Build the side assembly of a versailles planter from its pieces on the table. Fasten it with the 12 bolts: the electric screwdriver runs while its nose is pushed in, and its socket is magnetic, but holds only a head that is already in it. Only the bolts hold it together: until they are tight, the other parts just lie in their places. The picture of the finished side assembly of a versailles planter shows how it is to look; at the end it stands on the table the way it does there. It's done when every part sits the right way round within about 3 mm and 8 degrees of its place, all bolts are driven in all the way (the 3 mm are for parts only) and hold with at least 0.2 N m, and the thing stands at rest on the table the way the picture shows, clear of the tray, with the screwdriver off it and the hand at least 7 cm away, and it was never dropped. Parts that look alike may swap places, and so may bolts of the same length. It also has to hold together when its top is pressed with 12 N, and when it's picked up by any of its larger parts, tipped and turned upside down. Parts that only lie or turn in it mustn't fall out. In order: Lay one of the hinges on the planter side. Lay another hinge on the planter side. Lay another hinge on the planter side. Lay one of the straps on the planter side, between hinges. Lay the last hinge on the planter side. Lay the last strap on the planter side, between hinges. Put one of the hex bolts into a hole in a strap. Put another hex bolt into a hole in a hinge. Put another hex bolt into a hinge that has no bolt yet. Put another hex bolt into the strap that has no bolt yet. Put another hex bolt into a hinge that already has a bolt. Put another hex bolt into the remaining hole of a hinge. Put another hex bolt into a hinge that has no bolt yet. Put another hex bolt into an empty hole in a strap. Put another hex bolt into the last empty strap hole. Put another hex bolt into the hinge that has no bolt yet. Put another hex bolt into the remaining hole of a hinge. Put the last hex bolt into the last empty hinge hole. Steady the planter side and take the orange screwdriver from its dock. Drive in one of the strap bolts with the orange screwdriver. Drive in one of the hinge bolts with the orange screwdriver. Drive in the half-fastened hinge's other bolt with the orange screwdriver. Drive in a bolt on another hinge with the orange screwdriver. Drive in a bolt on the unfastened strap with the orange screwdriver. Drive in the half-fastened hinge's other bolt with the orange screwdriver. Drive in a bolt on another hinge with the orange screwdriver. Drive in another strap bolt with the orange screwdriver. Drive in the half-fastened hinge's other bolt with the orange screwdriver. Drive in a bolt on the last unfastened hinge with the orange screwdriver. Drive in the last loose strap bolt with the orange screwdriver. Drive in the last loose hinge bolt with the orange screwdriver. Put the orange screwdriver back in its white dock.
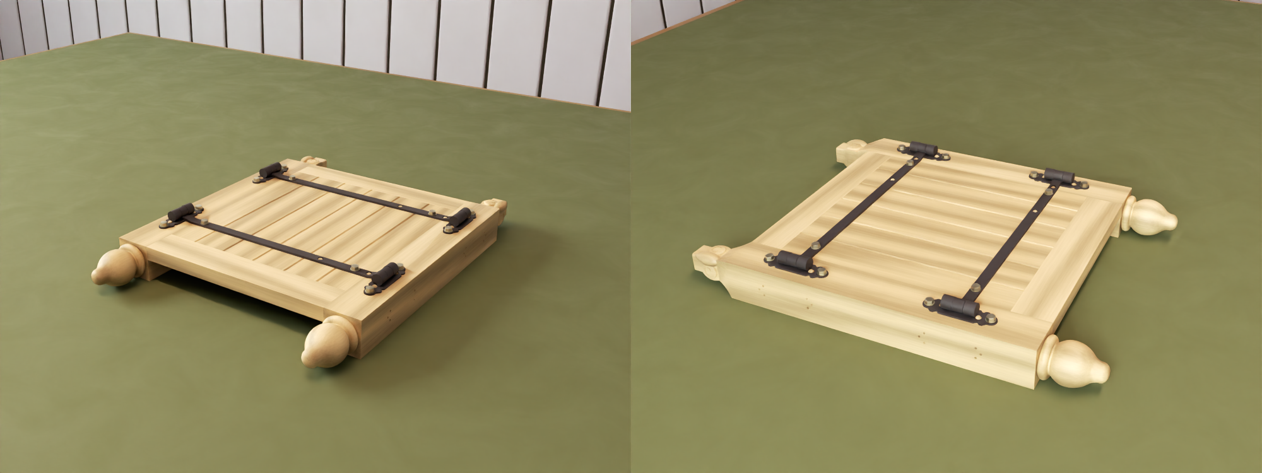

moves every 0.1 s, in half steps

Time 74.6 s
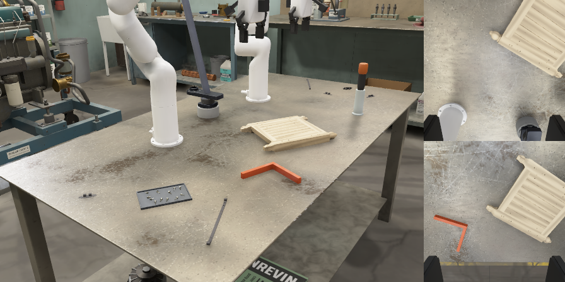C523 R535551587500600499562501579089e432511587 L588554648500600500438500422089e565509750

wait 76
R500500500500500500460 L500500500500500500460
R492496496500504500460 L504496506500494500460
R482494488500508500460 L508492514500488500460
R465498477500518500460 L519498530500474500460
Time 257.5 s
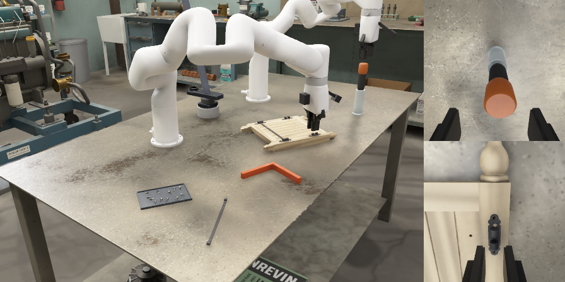C523 R592631587500600500536500407017e495538556 L662583665500600500437500423062e613539757

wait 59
R498496498500500500504
R494488492500498500500
R486480482500496500500
R471478465500490500500
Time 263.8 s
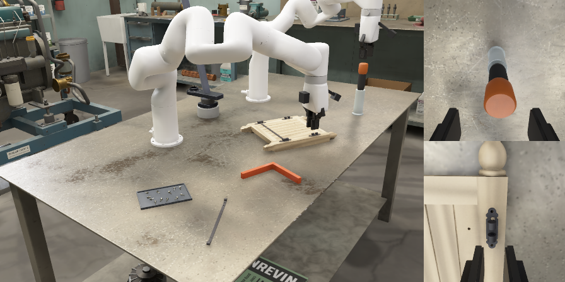C523 R591629586500600500537500407019e492537555 L662583665500600500437500423062e613539757

R457480447500486500497
R446480427500482500500
R438482422500480500500
R436484416500480502500
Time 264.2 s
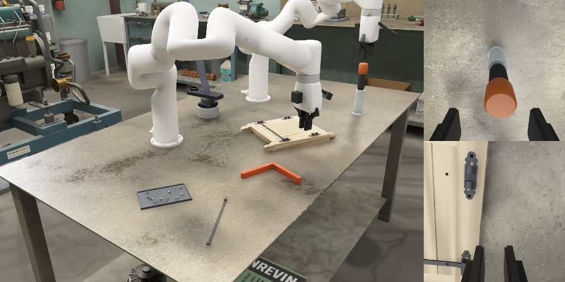C523 R580624572501600500548500412019e479532550 L662583665500600500437500423062e613539757

R432486414500478502500
R432492414500478502500
R434498418500478502500
R432500418500478502500
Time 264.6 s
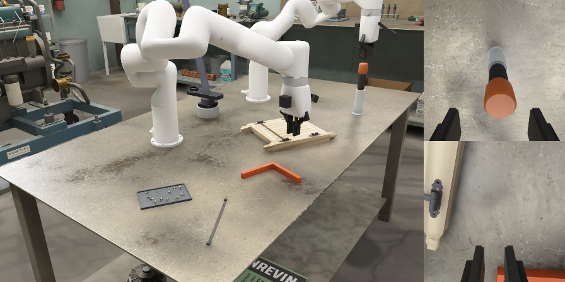C523 R566622554500600500562499421019e463531547 L662583665500600500437500423062e613539757

R432500418500480500500
R436500418500480500500
R434504414500478502500
R436504422502478502500
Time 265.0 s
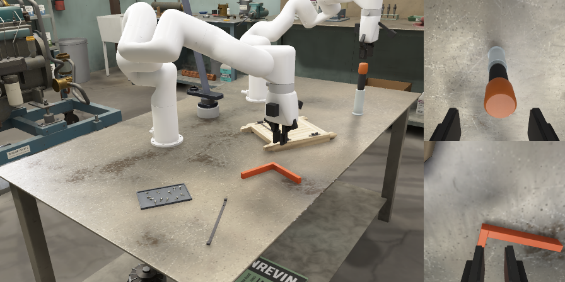C523 R552622537501600500573499432019e449532545 L662583665500600500437500423062e613539757

R434504418500480502500
R434504416500480500500
R434502418500478500500
R432504414500478500500
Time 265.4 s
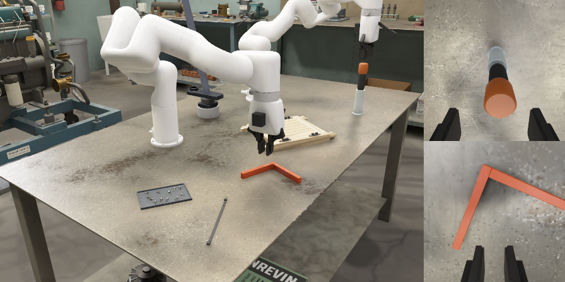C523 R538623519500600500583500444019e437535545 L662583665500600500437500423062e613539757

R436504416500478500500e458522497
R436506418500480502500
R432506414500480502500
R434506418500478500500
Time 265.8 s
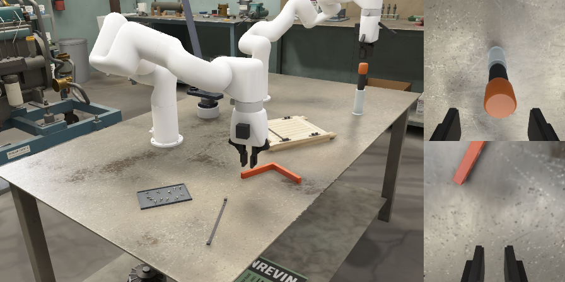C523 R525624501500600500591500458019e429539544 L662583665500600500437500423062e613539757

R434508420498480500500
R438510422498482500500
R446510435500482500500
R455510447500486502500
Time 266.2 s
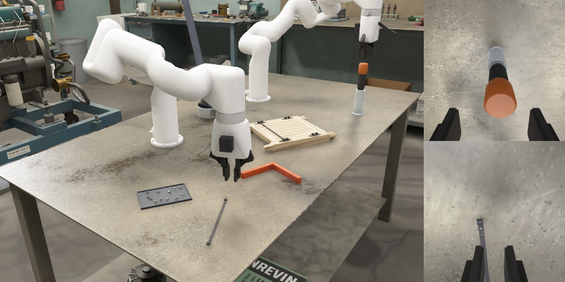C523 R512626485500600500596500472019e424544544 L662583665500600500437500423062e613539757

R467510461500490502500
R483508474498492500500
R484510480
R492508488500498500500
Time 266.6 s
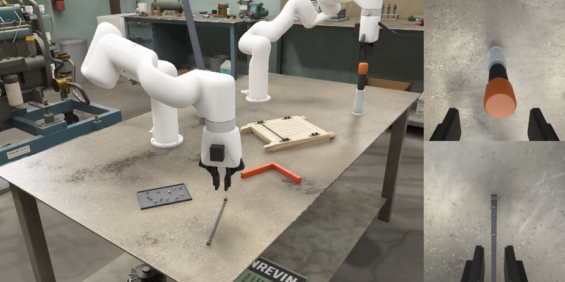C523 R506628479500600500597500477019e423546543 L662583665500600500437500423062e613539757

R496504490500498500500
R500504496
hold
R502500502
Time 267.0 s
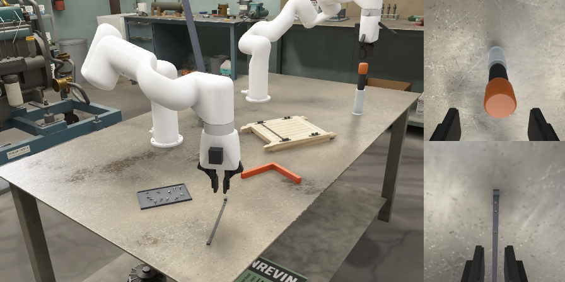C523 R506629477500600500598500478019e423546543 L662583665500600500437500423062e613539757

hold
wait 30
R500502496
R498510488
R493520476
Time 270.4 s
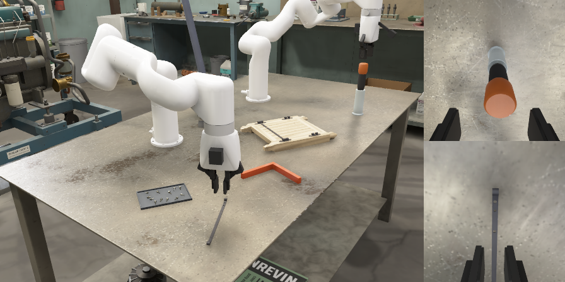C523 R506629476500600500598500478018e424547542 L662583665500600500437500423062e613539757

R491532462500502500500
R491536456
R493542460500502500500
R493540466
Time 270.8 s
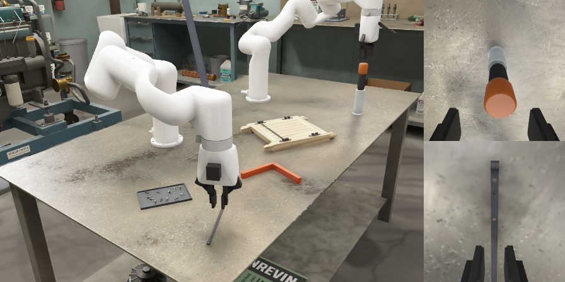C523 R504637468500600500597500477019e426552538 L662583665500600500437500423062e613539757

R495534478
R496524488
R498518494
R498514496
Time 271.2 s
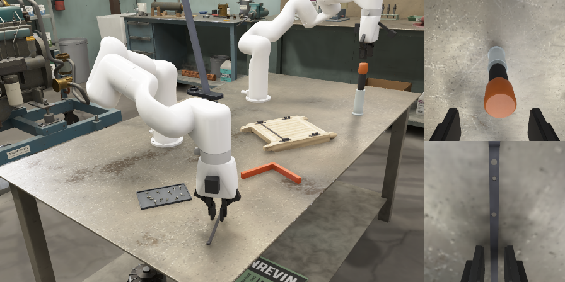C523 R503642465500600500597500477018e428556536 L662583665500600500437500423062e613539757

R500512498
R500508500
hold
R498504500
R500504500500500500482
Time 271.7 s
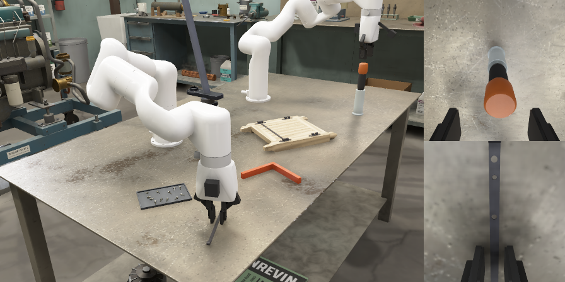C523 R503644465500600500597500477019e428556536 L662583665500600500437500423062e613539757

hold
hold
hold
R500504502
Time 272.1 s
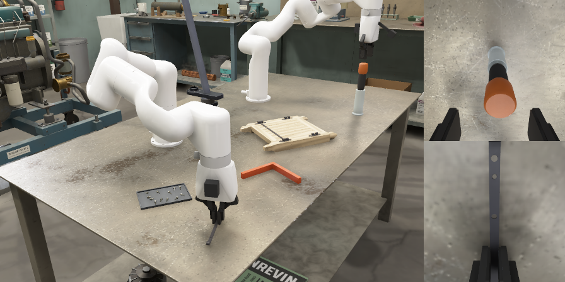C523 R503644465500600500597500477007e428557536 L662583665500600500437500423062e613539757

hold
hold
hold
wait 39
R502500502
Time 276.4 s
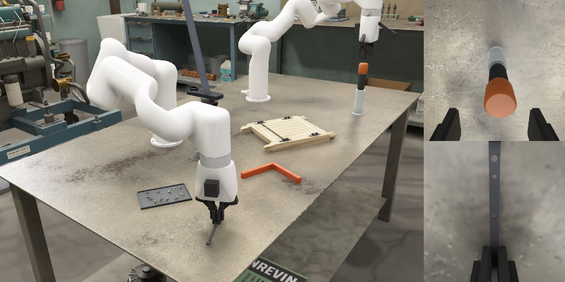C523 R503644465500600500597500477006e428556536 L662583665500600500437500423062e613539757

R502490504
R506478508
R515464522500498500500
R525462545500494500500
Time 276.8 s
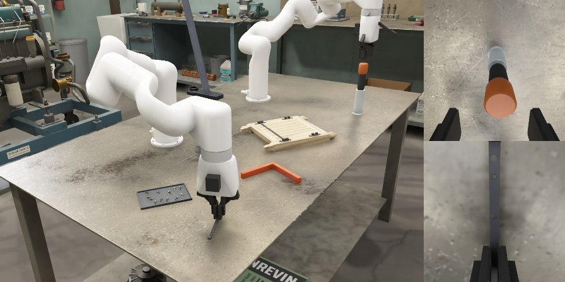C523 R504640467500600500597500477006e427554537 L662583665500600500437500423062e613539757

R540464569500490500500
R546466581500490500500
R548472589502490500500
R548478591502490500500e496480512
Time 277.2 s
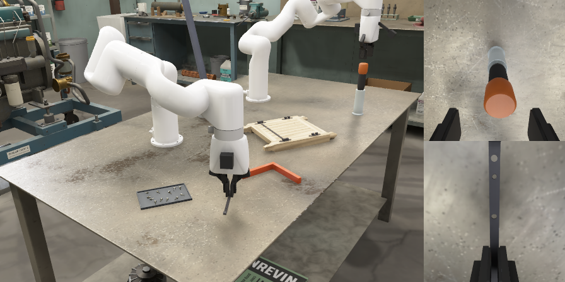C523 R513634483500600499599500484006e426548541 L662583665500600500437500423062e613539757

R550480597500490500500
R548482595500490502500
R552484595500488500500
R552486597502488500500
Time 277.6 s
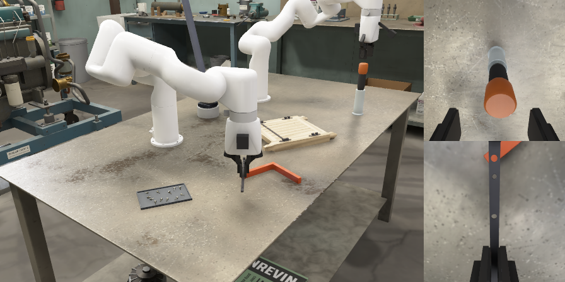C523 R524630503500600499600500492006e427543543 L662583665500600500437500423062e613539757

R550488595502490500500
R550488591500490500500e522492495
R550492595500488500500
R550490593500488500500
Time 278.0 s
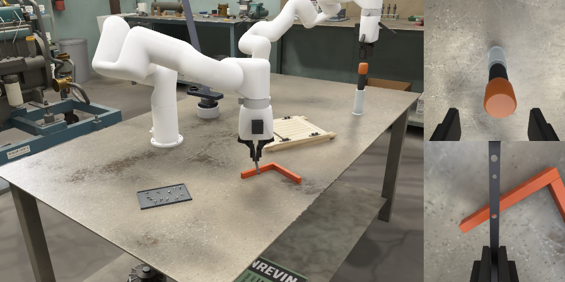C523 R534627523500600499600500500006e432541542 L662583665500600500437500423062e613539757

R550488593502490500500
R552488595502490500500
R552490595500490500500
R554490599500488500500e554494493
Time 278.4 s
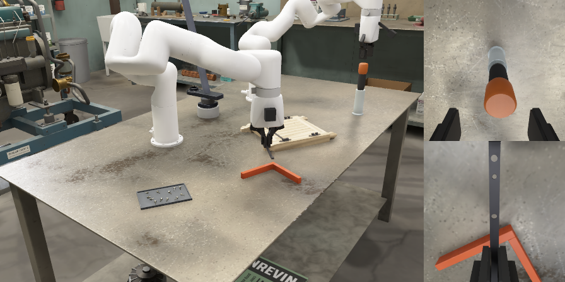C523 R544625541500600500600500506006e441538542 L662583665500600500437500423062e613539757

R550494597500488500500
R550498597500488500500
R550500595500490498500
R552502595502490498500
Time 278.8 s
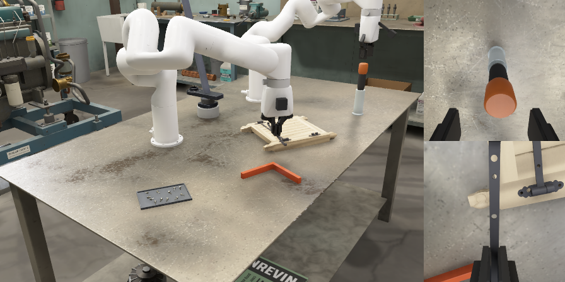C523 R556624564500600499599500516006e455536541 L662583665500600500437500423062e613539757

R550502591500490500500e572502504
R552498595500488500500
R550500593500488500500
R550500589500490498500
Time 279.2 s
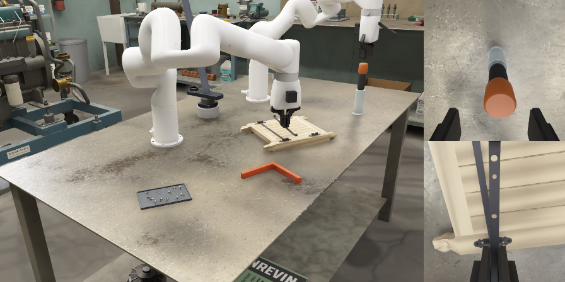C523 R566625584499600500597501523006e471536544 L662583665500600500437500423062e613539757

R550504593500490498500
R552506589500490498500
R550510587500488500500
R546512581500490500500
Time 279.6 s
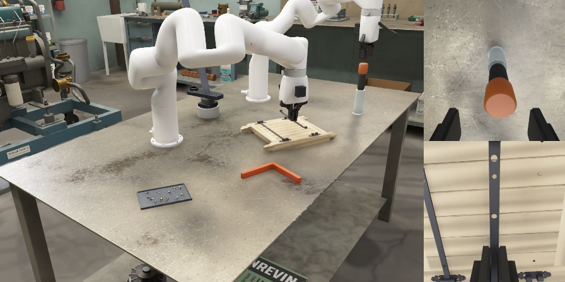C523 R577626603499600500595501531006e488538550 L662583665500600500437500423062e613539757

R538512565500494498500
R527514551500494498500
R519512534
R513512522
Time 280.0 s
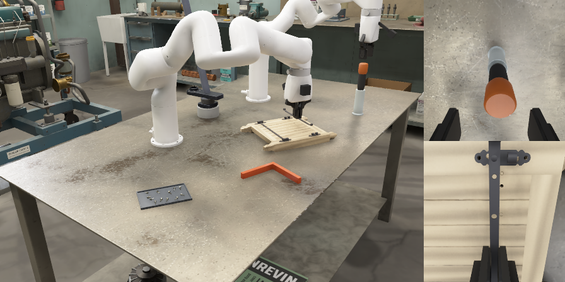C523 R583629614499600499594501535006e498541556 L662583665500600500437500423062e613539757

R506510512
R502510508502498500500
hold
R500502500
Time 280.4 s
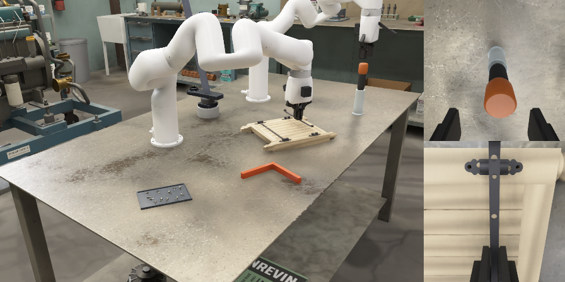C523 R584631616500600500593500536006e499542556 L662583665500600500437500423062e613539757

hold
hold
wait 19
R500502496498500500500
R502502492
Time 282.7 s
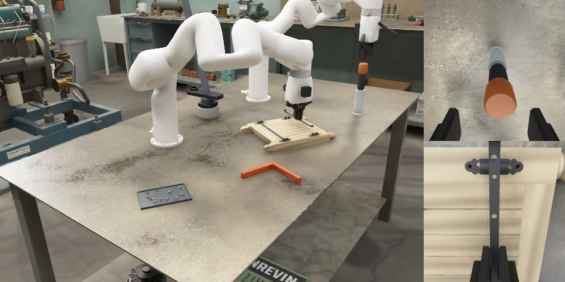C523 R584631616500600500593500536006e499542556 L662583665500600500437500423062e613539757

R504504490
R504504488
R502506488
R502506490
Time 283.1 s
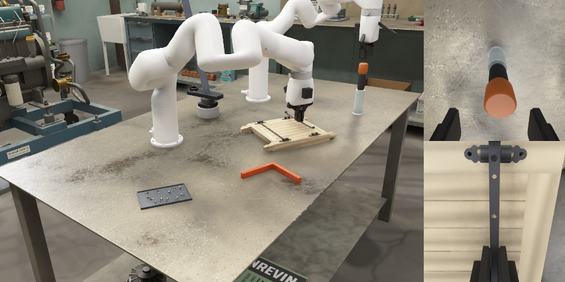C523 R585632613500600499593500536006e499542556 L662583665500600500437500423062e613539757

R502508492
R504506492
R504508492
R504510494
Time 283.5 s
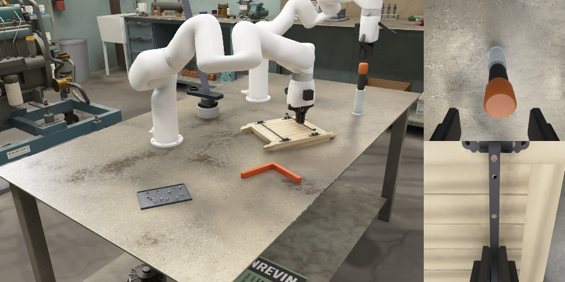C523 R585633612500600499593500536006e499543555 L662583665500600500437500423062e613539757

R502510496
R502506500
R500506502
R500506502
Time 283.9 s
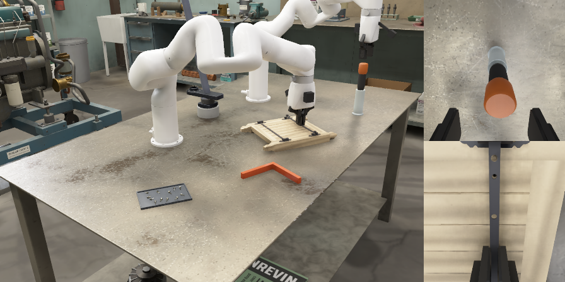C523 R586635611500600500593500536006e500544555 L662583665500600500437500423062e613539757

hold
hold
R500502500
hold
hold
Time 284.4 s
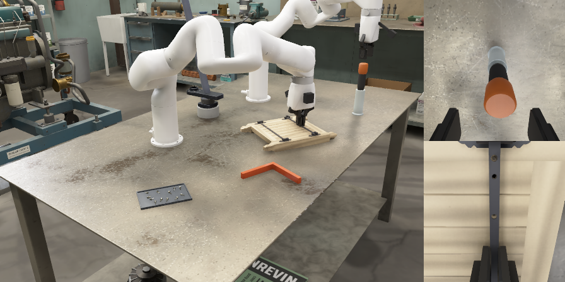C523 R586636611500600499593500536006e500544555 L662583665500600500437500423062e613539757

R498502500
hold
R500504500
hold
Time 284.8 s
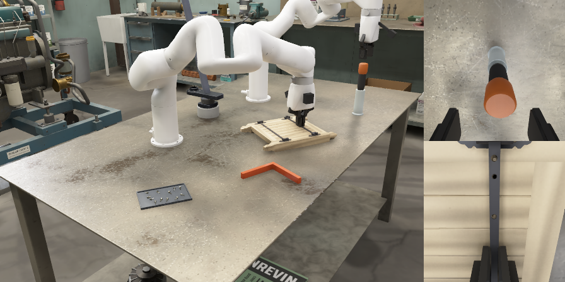C523 R586636612500600500593500536006e500544555 L662583665500600500437500423062e613539757

R500504500
R500504500
R500504500
R500500500
hold
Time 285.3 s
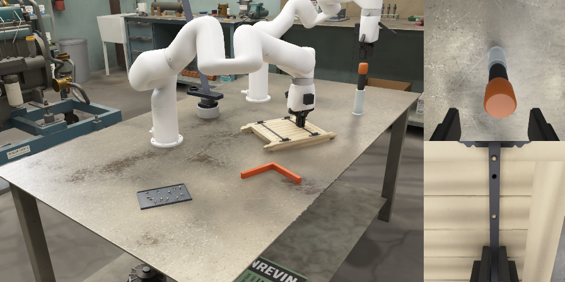C523 R586637611500600500593501536006e500545555 L662583665500600500437500423062e613539757

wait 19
R500498500500500500514
R500498498500500500509
hold
hold
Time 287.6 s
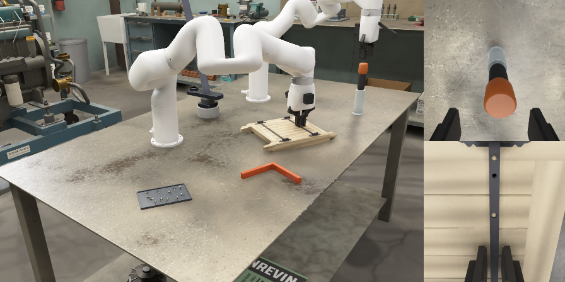C523 R586636611500600499593500536016e500545555 L662583665500600500437500423062e613539757

hold
R498494502
R498482504
R498472508
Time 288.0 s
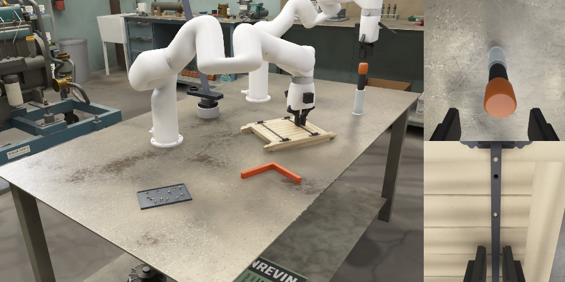C523 R585635612500600499593501536015e500544555 L662583665500600500437500423062e613539757

R496470512
R492476514
R492484516
R494494514
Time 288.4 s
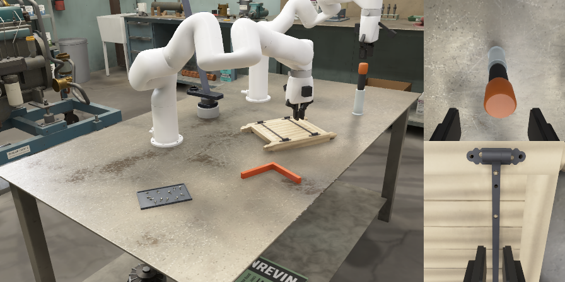C523 R584630614500600499593500536015e499542556 L662583665500600500437500423062e613539757

R496498514
R496502510
hold
hold
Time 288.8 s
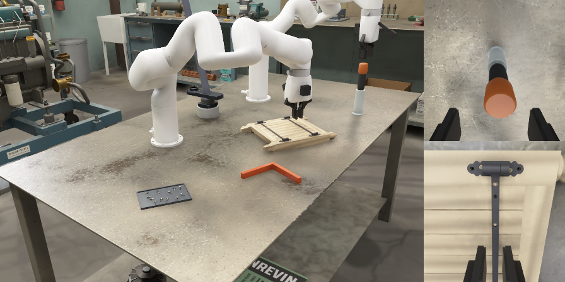C523 R583630616500600499593501536015e499541557 L662583665500600500437500423062e613539757

hold
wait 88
R500494496
R500484488
R497476472
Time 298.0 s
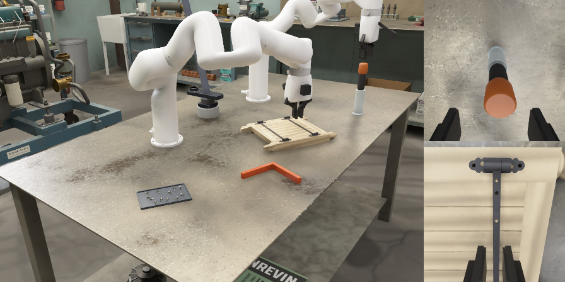C523 R583629616500600499593501536015e498541556 L662583665500600500437500423062e613539757

R491474452
R484476426500502500505
R476478409
R472482401
